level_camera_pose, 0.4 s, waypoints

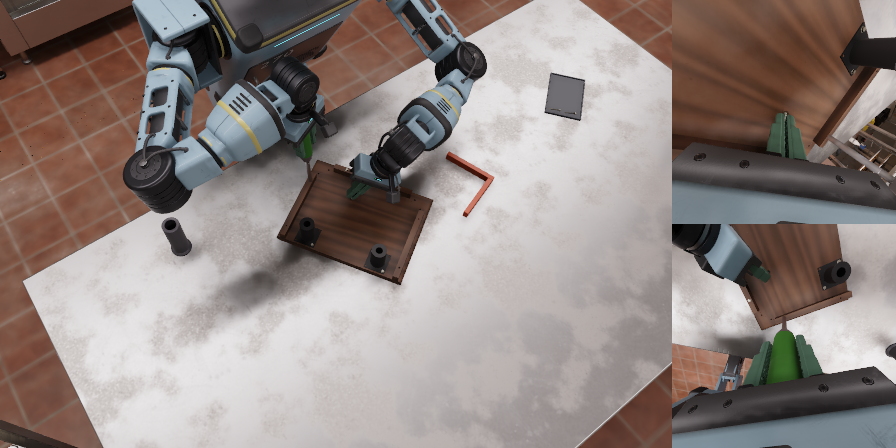R -59 1014 756, 6 100 4, -51 6 -86, 33. L 50 1171 731, -50 87 -3, -87 -50 0, 1. Base. Camera 1961, 1 88 48, 100 -1 0
R485754439506600504449506414033 L513793433450587497413450500001 B500500500

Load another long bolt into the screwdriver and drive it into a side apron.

R487754440507600504449507414000 L514798434452588499412452499000
